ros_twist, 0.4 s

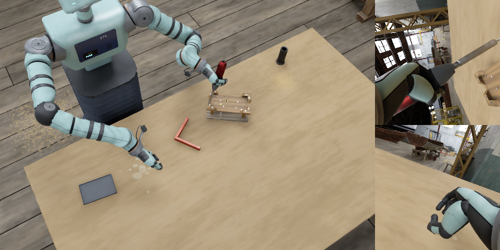R 647 1 123, 7 50 -86, 100 -3 6, 5, tips 15 27 90, 15 52 92, 5 36 62. L 505 415 239, 27 77 -58, -96 18 -22, 0, tips 12 -35 102, 17 -39 103, 4 -34 101. Base. Camera 1260 -231 1492, -44 27 -86, 51 86 0

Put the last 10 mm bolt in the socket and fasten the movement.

right_twist: {linear: {x: 0.000, y: 0.000, z: 0.000}, angular: {x: 0.00, y: 0.00, z: 0.00}}
right_gripper: {position: 0.005}
right_thumb: {thumb_x: 0.000, thumb_y: 0.000, thumb_z: 0.000}
right_index: {index_x: 0.000, index_y: 0.000, index_z: 0.000}
right_middle: {middle_x: 0.000, middle_y: 0.000, middle_z: 0.000}
left_twist: {linear: {x: -0.083, y: 0.091, z: -0.006}, angular: {x: 0.51, y: 0.29, z: 0.36}}
left_gripper: {position: 0.000}
left_thumb: {thumb_x: 0.000, thumb_y: 0.000, thumb_z: 0.000}
left_index: {index_x: 0.000, index_y: 0.000, index_z: 0.000}
left_middle: {middle_x: 0.000, middle_y: 0.000, middle_z: 0.000}
cmd_vel: {linear: {x: 0.000, y: 0.000}, angular: {z: 0.000}}
